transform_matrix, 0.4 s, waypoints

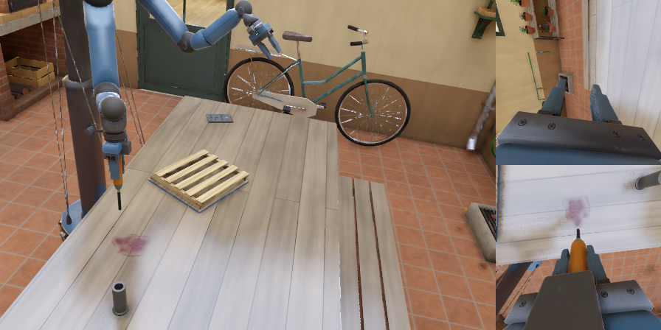R 287 -655 290, 3 -7 -100, 0 -100 7, 30. L 742 40 543, 69 -18 -70, -64 29 -71, 44. Base. Camera 716 -1715 1065, -1 84 -54, 99 8 12
right matrix: 1.000 0.003 0.028 0.287 0.005 -0.998 -0.066 -0.655 0.028 0.067 -0.997 0.290; gripper: 0.030
left matrix: -0.335 -0.637 0.694 0.742 -0.938 0.293 -0.184 0.040 -0.086 -0.713 -0.696 0.543; gripper: 0.044
base: 0.000 0.000 0.000

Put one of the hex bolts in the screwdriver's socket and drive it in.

right matrix: 1.000 0.003 0.029 0.286 0.005 -0.998 -0.066 -0.656 0.028 0.066 -0.997 0.291; gripper: 0.001
left matrix: -0.335 -0.637 0.694 0.741 -0.938 0.293 -0.184 0.039 -0.086 -0.713 -0.696 0.544
base: 0.017 0.098 -0.052
